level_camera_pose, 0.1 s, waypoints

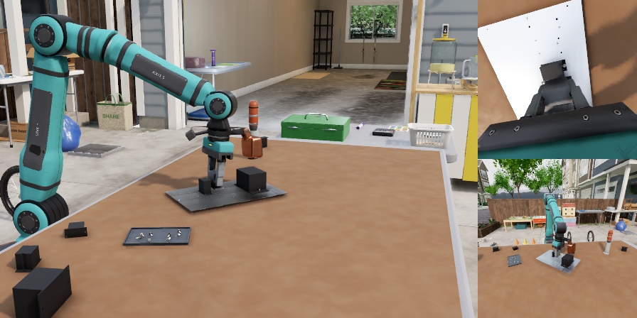R -73 433 1447, -9 99 -5, -49 0 87, 41. Camera 475, 0 25 97, 100 0 0
R482608612491599495451500587041

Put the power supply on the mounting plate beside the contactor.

R481610611491599495450500587031
